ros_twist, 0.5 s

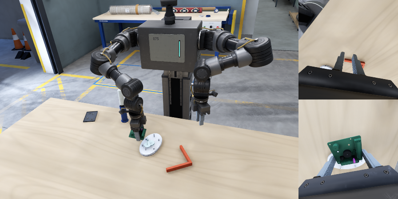R 514 -54 80, -12 2 -99, -98 -14 11, 81. L 431 250 154, 0 0 -100, 83 56 0, 24. Base. Camera 1369 365 865, -79 -32 -52, -33 94 -7

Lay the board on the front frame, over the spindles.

right_twist: {linear: {x: 0.005, y: 0.122, z: -0.023}, angular: {x: -0.04, y: 0.08, z: -0.43}}
right_gripper: {position: 0.071}
left_twist: {linear: {x: 0.000, y: 0.000, z: 0.000}, angular: {x: 0.00, y: 0.00, z: 0.00}}
left_gripper: {position: 0.024}
cmd_vel: {linear: {x: 0.000, y: 0.000}, angular: {z: 0.000}}
